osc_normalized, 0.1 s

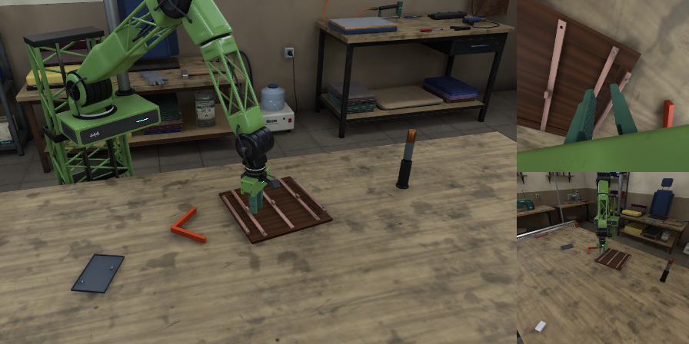R 864 156 68, 1 0 -100, 35 -94 0, 26. Base. Camera 1723 -600 874, -65 58 -50, 67 74 -1

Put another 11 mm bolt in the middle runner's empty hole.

[-0.009, -0.026, 0.006, -0.016, 0.012, 0.042, 0.51, 0.000, 0.000, 0.000]
